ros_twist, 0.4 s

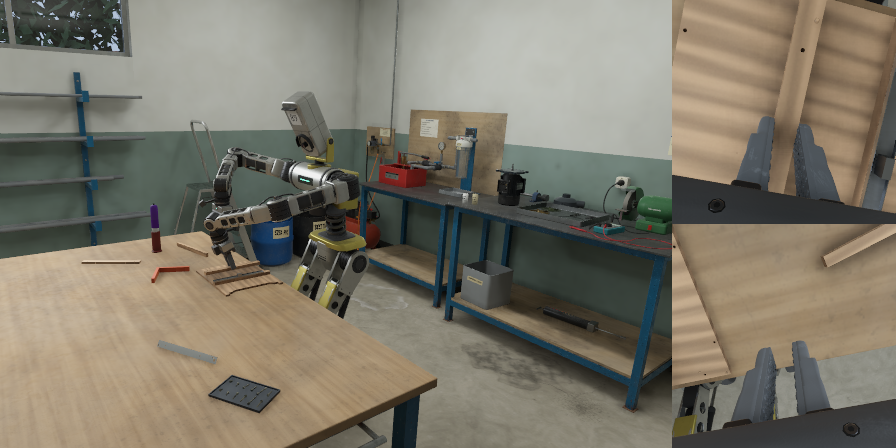R 388 -250 131, 0 0 -100, 0 -100 0, 16. L 439 -44 40, -35 0 -94, 0 100 0, 18. Base. Camera 1198 1711 708, -57 -78 -25, -81 59 3

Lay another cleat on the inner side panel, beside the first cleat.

right_twist: {linear: {x: 0.000, y: 0.000, z: 0.000}, angular: {x: 0.00, y: 0.00, z: 0.00}}
right_gripper: {position: 0.016}
left_twist: {linear: {x: -0.001, y: -0.002, z: -0.008}, angular: {x: 0.00, y: 0.00, z: 0.00}}
left_gripper: {position: 0.010}
cmd_vel: {linear: {x: 0.000, y: 0.000}, angular: {z: 0.000}}
